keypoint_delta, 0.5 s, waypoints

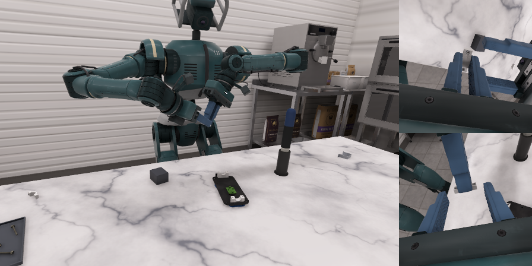R 11 186 707, 62 50 60, 69 0 -72, 52. L 34 190 728, -37 86 -34, -62 -50 -60, 11. Base. Camera 373, 1 31 95, 100 -4 0

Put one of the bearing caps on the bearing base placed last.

R466495488454566469465569450 L508509482529521519510506514 B500500500
